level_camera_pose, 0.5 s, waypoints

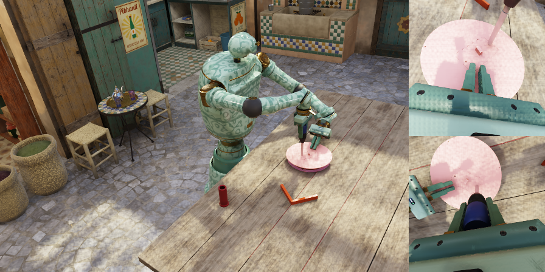R 394 991 1492, 1 100 0, -64 0 -77, 37. L 469 1121 1545, -53 57 -63, -77 -1 64, 8. Base. Camera 1173, -6 54 84, 99 11 0
R598748623501600500436500423037 L617780636447557437423499564008 B500500500

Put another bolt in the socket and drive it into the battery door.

R598750623500600500436500423020 L617780636448557437423499564009
